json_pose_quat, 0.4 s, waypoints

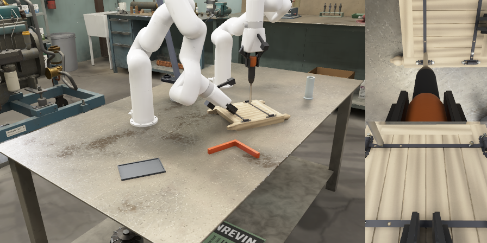R 374 -96 58, 38 65 -66, 86 -51 0, 14. L 384 64 236, 1 -2 -100, -52 -86 1, 37. Camera 1088 -1303 596, -58 71 -39, 78 62 -3
{"right": {"position": [0.374, -0.096, 0.058], "rotation": [0.205, -0.792, -0.449, -0.359], "gripper": 0.014}, "left": {"position": [0.384, 0.064, 0.236], "rotation": [0.007, 0.963, -0.269, 0.005], "gripper": 0.037}}

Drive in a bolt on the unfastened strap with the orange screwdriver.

{"right": {"position": [0.373, -0.097, 0.053], "rotation": [0.203, -0.794, -0.450, -0.355]}, "left": {"position": [0.386, 0.067, 0.237], "rotation": [0.005, 0.963, -0.269, 0.007], "gripper": 0.000}}
